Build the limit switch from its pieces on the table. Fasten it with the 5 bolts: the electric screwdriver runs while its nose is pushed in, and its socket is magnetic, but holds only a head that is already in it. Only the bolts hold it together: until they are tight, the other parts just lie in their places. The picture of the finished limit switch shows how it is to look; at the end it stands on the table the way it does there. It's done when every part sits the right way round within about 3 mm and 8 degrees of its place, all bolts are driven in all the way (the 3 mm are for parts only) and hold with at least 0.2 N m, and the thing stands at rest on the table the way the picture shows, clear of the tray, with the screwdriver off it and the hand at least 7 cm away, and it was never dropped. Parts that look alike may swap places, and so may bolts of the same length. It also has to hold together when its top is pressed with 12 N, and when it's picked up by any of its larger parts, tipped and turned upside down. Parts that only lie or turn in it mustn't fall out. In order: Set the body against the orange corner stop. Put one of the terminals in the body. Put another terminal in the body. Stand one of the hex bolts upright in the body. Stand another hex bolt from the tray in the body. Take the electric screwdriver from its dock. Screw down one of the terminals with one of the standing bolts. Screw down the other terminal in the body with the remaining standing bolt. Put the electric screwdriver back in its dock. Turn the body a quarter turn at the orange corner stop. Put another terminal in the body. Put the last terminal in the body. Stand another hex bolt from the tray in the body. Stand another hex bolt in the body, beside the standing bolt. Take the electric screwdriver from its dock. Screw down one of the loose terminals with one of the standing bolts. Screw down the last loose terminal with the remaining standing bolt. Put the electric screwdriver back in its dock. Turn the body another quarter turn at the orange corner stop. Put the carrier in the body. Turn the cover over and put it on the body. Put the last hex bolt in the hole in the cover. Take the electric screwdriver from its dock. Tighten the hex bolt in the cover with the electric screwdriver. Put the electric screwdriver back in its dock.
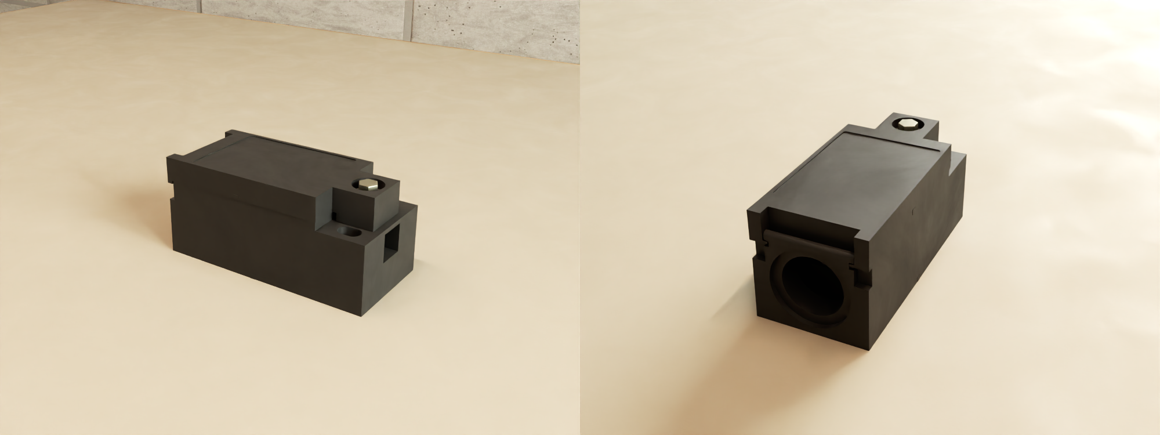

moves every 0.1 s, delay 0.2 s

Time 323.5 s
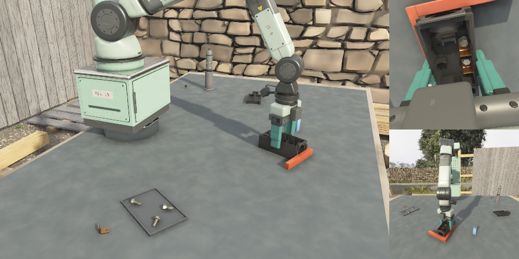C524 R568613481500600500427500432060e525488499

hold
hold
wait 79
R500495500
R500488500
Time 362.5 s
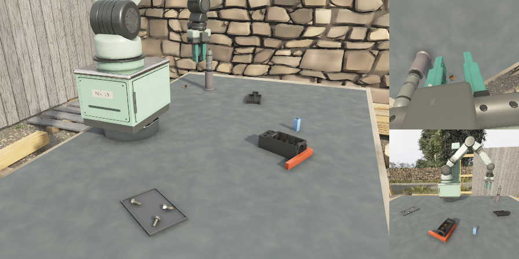C524 R507579621500600499420500439029e470461577

R481522540500487500500
R482526539501488500500
R484529538501489500500
R484533535500489500500
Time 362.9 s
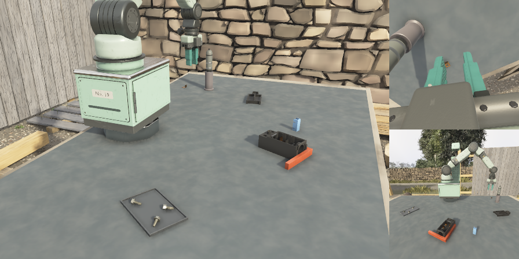C524 R498587638500600499434499425029e468472588

R486534531500490500500
R490530523501493500500
R492526515501495500500
R496520507
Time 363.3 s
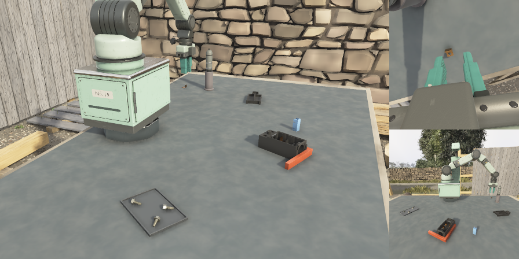C524 R492601653500600499447499415029e467488598

R499514502
R501506500
hold
hold
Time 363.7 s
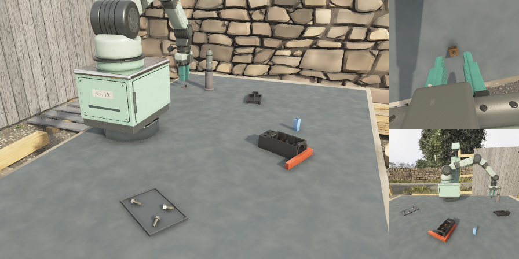C524 R490610657500600499451499413029e467497601

R500500500
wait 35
R500502500
R500507500500500501500
R500512500
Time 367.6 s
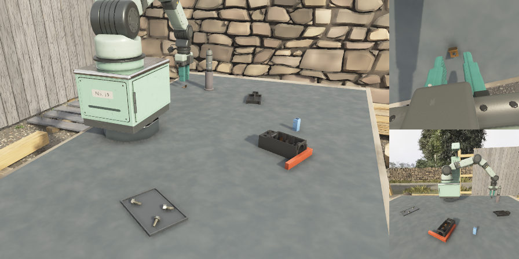C524 R490610658500600500451500413029e467497601

R501517500501500501500
R500517500
R500513500
R499508500
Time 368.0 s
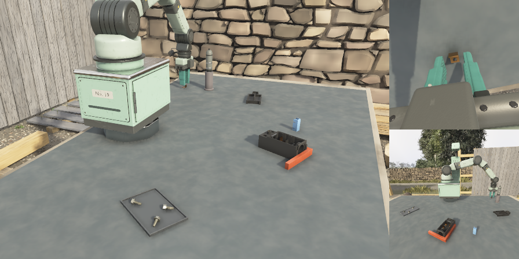C524 R490616657498600501451500413029e468501602

R499505500
hold
hold
R500500500500500501471
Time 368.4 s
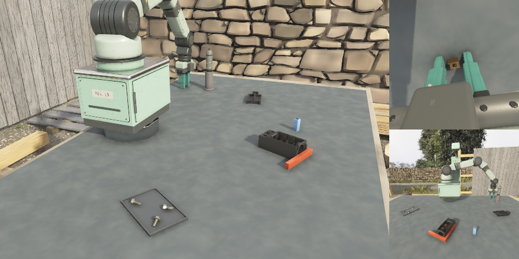C524 R490619657498600501451500413029e469504602

hold
R501500500500500500500
hold
hold
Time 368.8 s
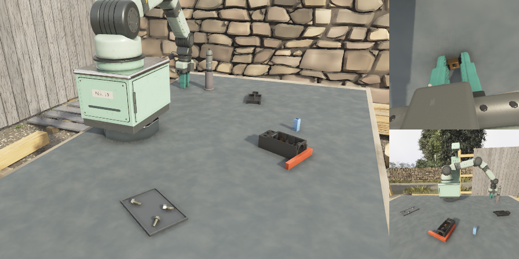C524 R490619658498600501451499413015e469504602

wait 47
R500499500
R500494500
R500488500
R501481498500501500500
R503475494500502500500
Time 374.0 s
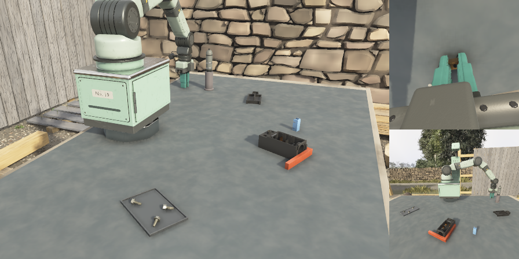C524 R490618657498600501451500413014e469503602

R506466489500504500500
R508460485499506500500
R511455481499508500500
R513456478499509500500
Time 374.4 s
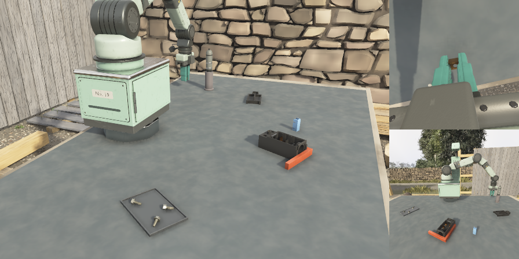C524 R491607655498600501448500415014e469493599

R515459475499511501500
R515462472499512501500
R516464469499513500500
R517468467499513500500
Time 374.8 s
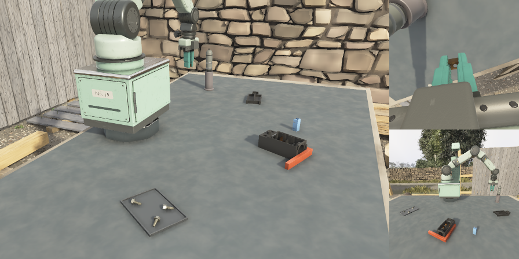C524 R496589646498600501437499422014e469477591

R519471465499514500500
R520474464499515500500
R520477463499516500500e506479475
R521480462499516500500e512480472
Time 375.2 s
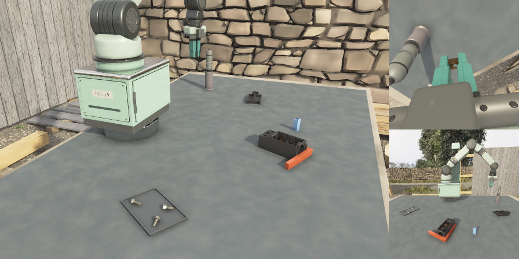C524 R504574632498600501423499437014e469463580

R522483461499516500500e513483472
R523487461499516500500
R523491460499517500500
R522496460499517500500
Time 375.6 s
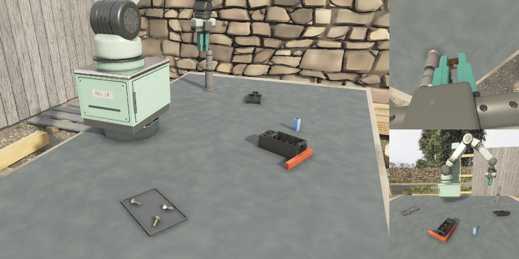C524 R513566615498600500410498457014e472455568

R522500459499517500500
R522503459498517500500
R522507461499517500500
R522511460499517500500
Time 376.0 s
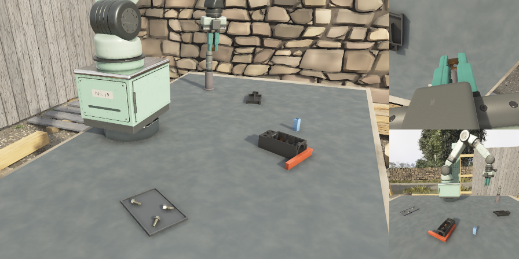C524 R523564598498600500402498481014e475451561

R521516460499516500500
R521519460499516499500
R520522463499515499500
R520525464499515500500
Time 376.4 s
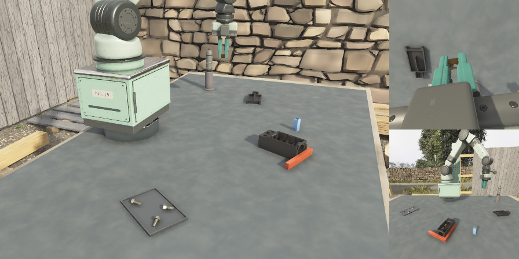C524 R532568580497600499400497506014e481451557

R519528466499514500500
R518531466499514499500
R517534468499513499500
R515537472500512499500
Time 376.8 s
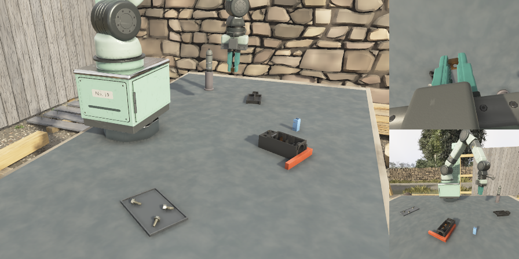C524 R540579565497600498404498528014e491457555

R514540476500510499500
R512542478500509500500
R510542481500508500500
R509541484500507499500
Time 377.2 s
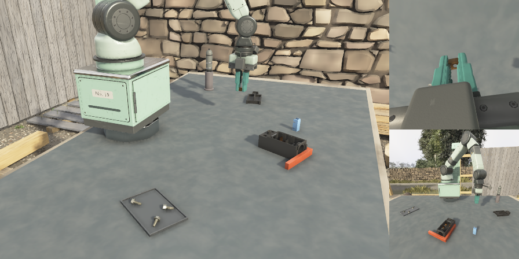C524 R547595552498600498411499545014e504467553

R506536488499505499500
R504527493500503500500
R502520497
R500515499
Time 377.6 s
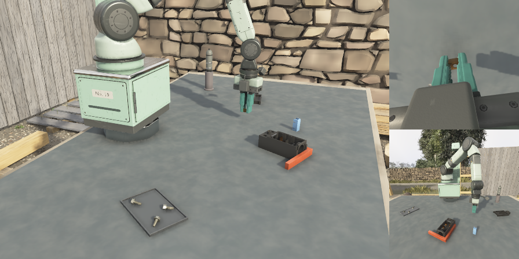C524 R551612545498600497416499554014e516481550

R500508501500500499500
hold
R500501500
R500501500500500500515
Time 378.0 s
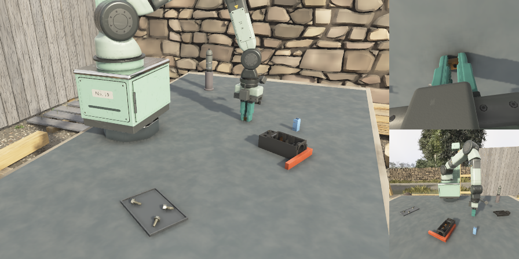C524 R551619544498600498417499555014e519486550

hold
hold
hold
hold
hold
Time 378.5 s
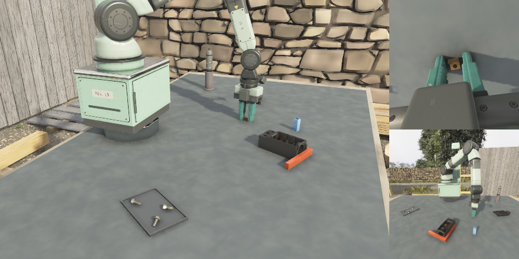C524 R551619544498600498417499555029e519486550

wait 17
R500496500
R500489500
R500485500500495500500
R500484499500487500500
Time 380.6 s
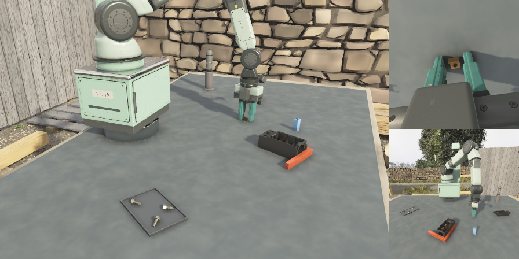C524 R551618544498600498417500555029e519486550

R501485498501476500500
R501489498501467501485
R501491498501461501500
R500492498501458500500
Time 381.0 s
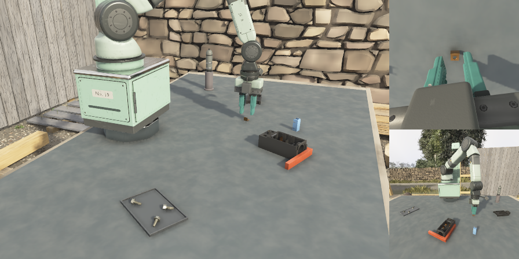C524 R551612544499600498405499532029e517480547

R501493497501459500500
R501493497501459500500
R501493497501458500500
R501493497501458499500e502494477
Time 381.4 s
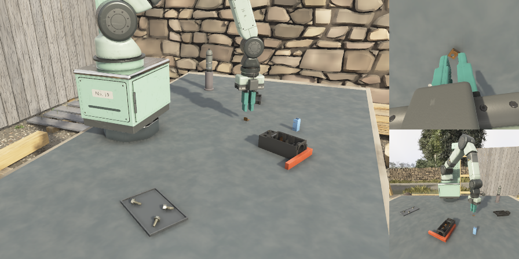C524 R551609543499600498402499479014e517476541

R500497498501463500500
R500502498501470500500
R501508499500481500500
R500512500500492500500
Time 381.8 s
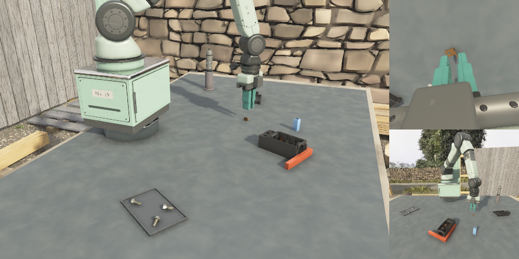C524 R551606542500600500436500423014e518474532

R500510500
hold
R500501500
hold
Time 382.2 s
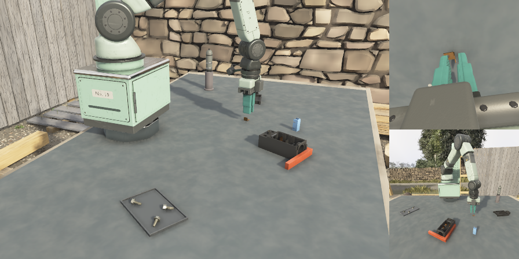C524 R552610542500600500446500416014e520477531

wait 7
R500502500
R500508500501500499500
R500513500502500498500
R500513499502499498500
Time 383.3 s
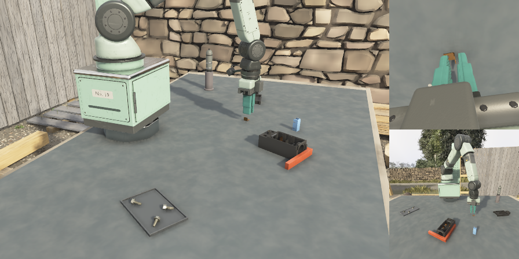C524 R552611542500600500445500416014e520477531

R500511500
R500506500
hold
R500500500500501500486
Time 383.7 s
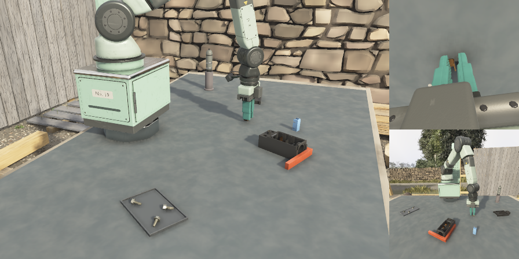C524 R551616541502600502446503416014e522481530

hold
R500500500500500500500
hold
hold
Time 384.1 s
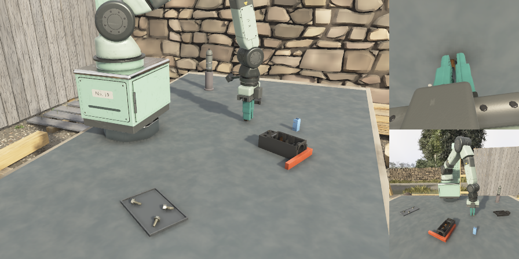C524 R552616541502600502445503416003e522482530

hold
hold
hold
hold
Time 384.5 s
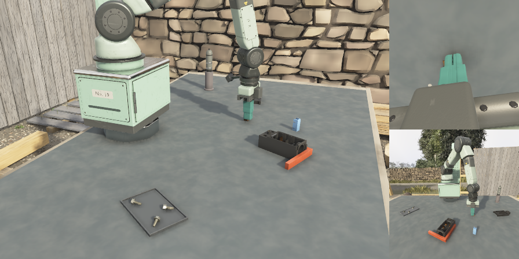C524 R552616541502600502446503416000e523482530

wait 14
R500499500
R500494500
R500488499500501500500
R502483494500505500500
R503481488500510500500
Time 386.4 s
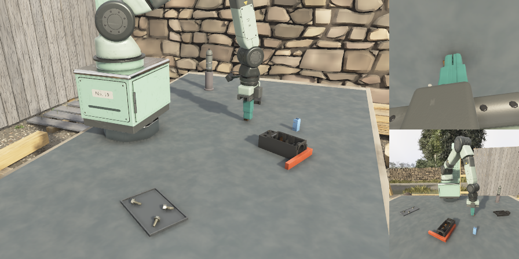C524 R552615541502600502446503416000e522481530

R506480479500517501500
R509481471500522501500
R509484468500525501500
R509486467500527501500
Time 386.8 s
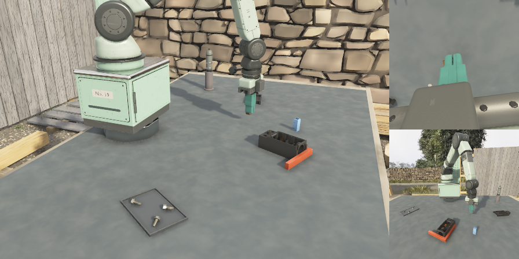C524 R553607536503600502434503425000e519475526

R510489467500527501500
R510491467500527501500
R510491467500527500500
R510492468500527500500
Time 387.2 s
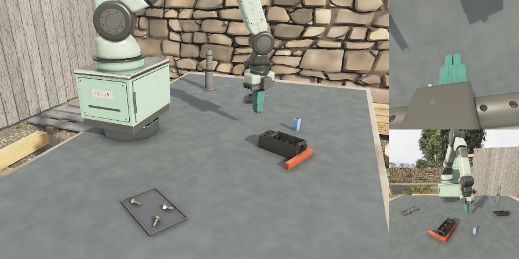C524 R557601522502600501410502456000e517471520

R511494467500528501500
R511495468500527501500
R511496469499527500500
R511497468499527500500
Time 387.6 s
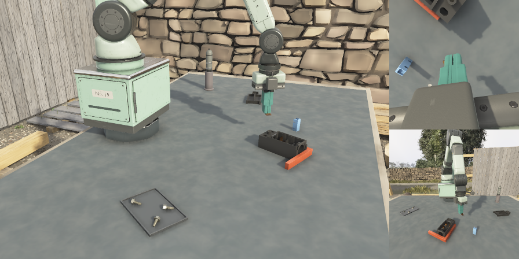C524 R562598508501600501400501497000e517471515

R511498469500527501500
R512500467500528500500
R513502469499527500500
R512506471499525500500
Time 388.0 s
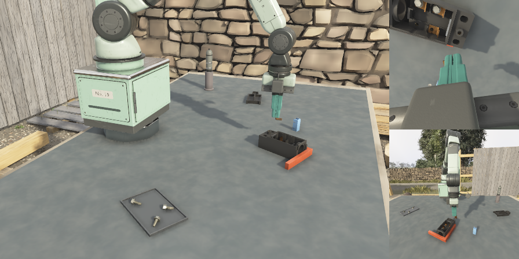C524 R566596496501600500405501532000e519474512

R509510477500521500500
R506513482500515500500
R504514491499507500500
R502512498
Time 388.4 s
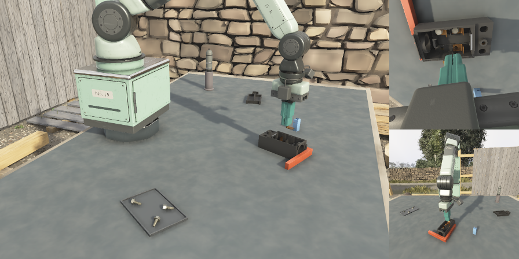C524 R571599482500600499427500568000e522480509

R501507500
R500503500500500500500
hold
hold
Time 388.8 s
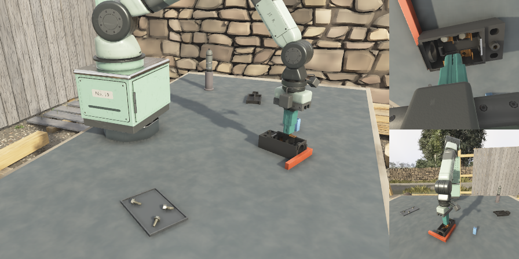C524 R572604479500600499432501573000e525485508

hold
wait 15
R500500501501500500500
R500503501502501499500
R500505500
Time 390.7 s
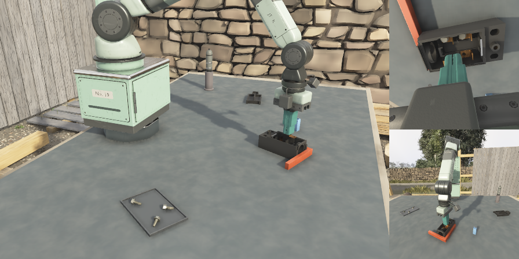C524 R572604479500600499432501573000e525485508

R499506500501500499500
R500505500
R500505500
R500505500
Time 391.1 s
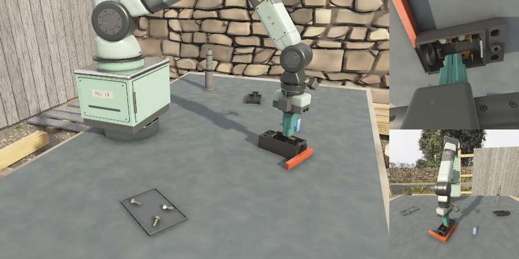C524 R572606480501600501432500573000e525486506

R500506500
R500506500
R500506501
R501504501
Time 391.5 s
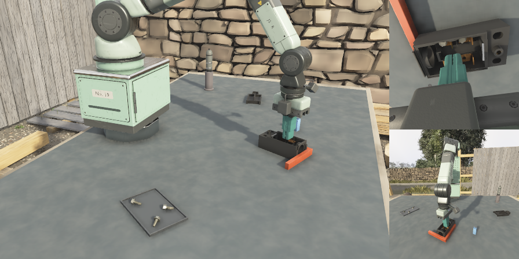C524 R572608480501600501432500573000e525487505

R502503501
R501503501
R500503500
R500503500
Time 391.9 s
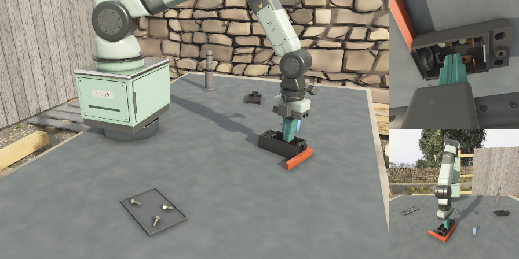C524 R573610480501600501432500573000e526489505

R500502500
R500502500
hold
hold
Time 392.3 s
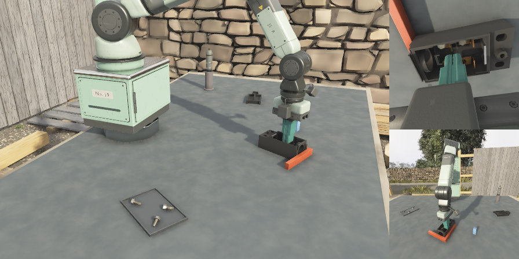C524 R573611480501600501432500573000e527490505

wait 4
R500500500500500500514
R500500500500500500509
hold
hold
hold
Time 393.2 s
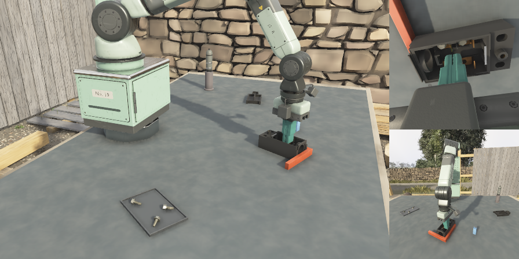C524 R573611480501600501432500573001e527490505

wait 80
R500497500
R499491500
R497485498500501501500
R494481495501501502500
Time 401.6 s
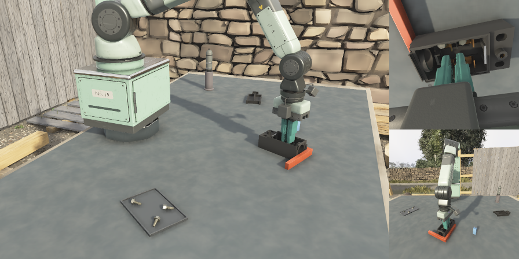C524 R573610480501600501432500573009e526489505

R486482489503503503500e491485486
R476485480506505504513
R468489474507506504500
R463492471508508502500
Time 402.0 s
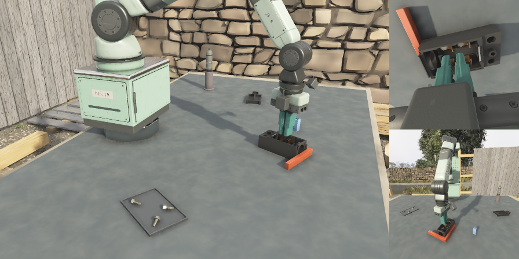C524 R568603476498600504435496576009e524484503

R461494470508508499500
R461496469508508497500
R462497469508509495500
R461498468507509493500
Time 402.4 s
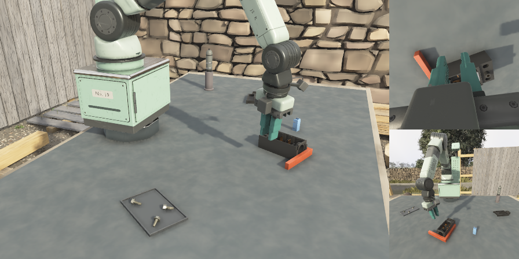C524 R552600464498599516443486581022e516478489

R462498469507509491500
R463500470507509491500
R462500470507509490500
R462501470506508489500
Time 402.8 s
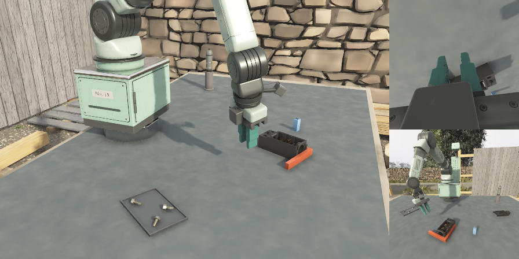C524 R538599452510596525452483586022e502473470

R463501471506508488500
R463502471506509487500
R462502470505510486500
R463503471504510486500
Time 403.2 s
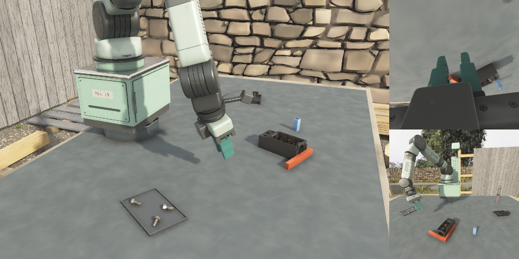C524 R519599438532589532461482590022e482473452

R463503471503509485500
R464504472502509485500
R462505471501510485500
R463506471500510485500
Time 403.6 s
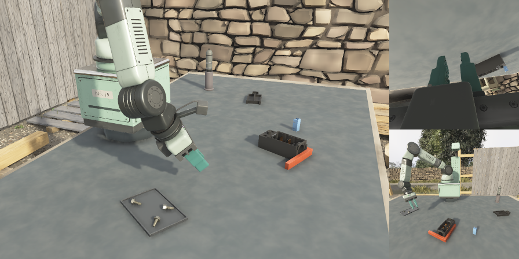C524 R503600425554579530470485594022e457479438

R466508472498510484500
R466510472497511484500
R472511476495510486500
R480513481494509488500
